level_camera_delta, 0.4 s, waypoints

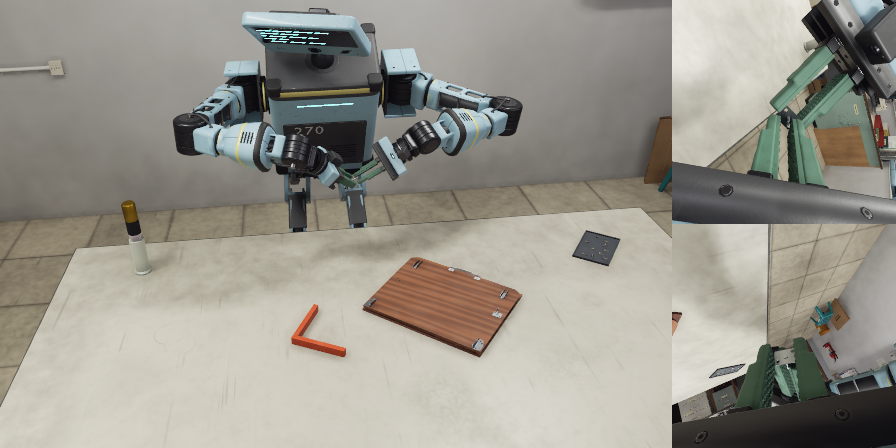R 13 795 1533, 63 64 44, -35 -27 90, 20. L 42 792 1544, -87 46 -19, -49 -71 51, 9. Base. Camera 995, -2 52 85, 100 3 0

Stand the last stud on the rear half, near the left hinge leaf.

R500500500500500500480 L500500500500500500491
